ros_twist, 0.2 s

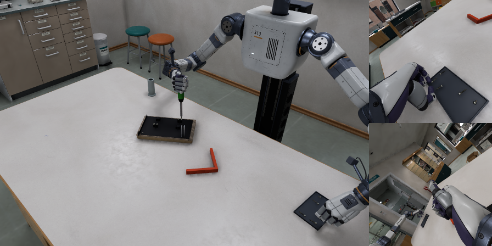R 457 -153 272, -17 98 4, 99 17 3, 0, tips 54 100 78, 23 34 62, 5 30 65, -11 33 71, -28 43 75. L 541 523 38, -10 -22 -97, -91 42 0, 1, tips 17 -35 106, 19 -59 108, 7 -43 74, -10 -40 66, -21 -39 60. Base. Camera 1298 573 856, -59 -55 -59, -68 74 0

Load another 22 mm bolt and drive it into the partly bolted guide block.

right_twist: {linear: {x: 0.011, y: -0.002, z: 0.000}, angular: {x: 0.00, y: 0.00, z: 0.00}}
right_gripper: {position: 0.000}
right_thumb: {thumb_x: 0.000, thumb_y: 0.000, thumb_z: 0.000}
right_index: {index_x: 0.000, index_y: 0.000, index_z: 0.000}
right_middle: {middle_x: 0.000, middle_y: 0.000, middle_z: 0.000}
right_ring: {ring_x: 0.000, ring_y: 0.000, ring_z: 0.000}
right_little: {little_x: 0.000, little_y: 0.000, little_z: 0.000}
left_twist: {linear: {x: 0.000, y: 0.000, z: 0.000}, angular: {x: 0.00, y: 0.00, z: 0.00}}
left_gripper: {position: 0.001}
left_thumb: {thumb_x: 0.000, thumb_y: 0.000, thumb_z: 0.000}
left_index: {index_x: 0.000, index_y: 0.000, index_z: 0.000}
left_middle: {middle_x: 0.000, middle_y: 0.000, middle_z: 0.000}
left_ring: {ring_x: 0.000, ring_y: 0.000, ring_z: 0.000}
left_little: {little_x: 0.000, little_y: 0.000, little_z: 0.000}
cmd_vel: {linear: {x: 0.000, y: 0.000}, angular: {z: 0.00}}
